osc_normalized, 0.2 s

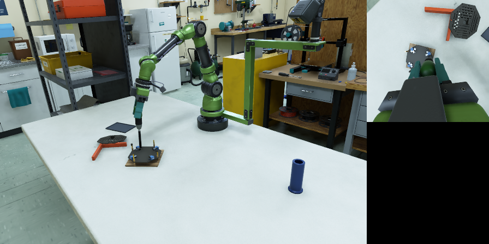R 442 -20 193, 31 -10 -95, -38 -92 -3, 36. Camera 946 965 590, -56 -73 -38, -77 63 -6

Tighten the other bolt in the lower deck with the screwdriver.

[0.005, -0.003, -0.005, 0.000, 0.000, 0.000, 1.00]
